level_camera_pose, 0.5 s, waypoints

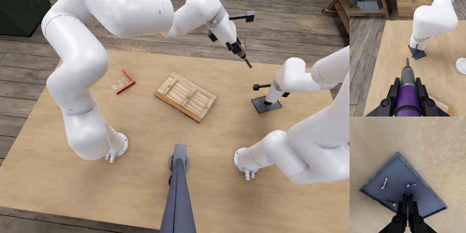R 526 756 440, 13 99 -6, 42 0 91, 2. L 255 471 544, 70 71 -8, -12 0 -99, 29. Camera 785, 0 91 41, 100 0 0
R632689360513599494542500591002 L564618386570571492488500401029

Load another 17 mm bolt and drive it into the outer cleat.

R631682361513599494541500591000 L564618386570571492488500401000
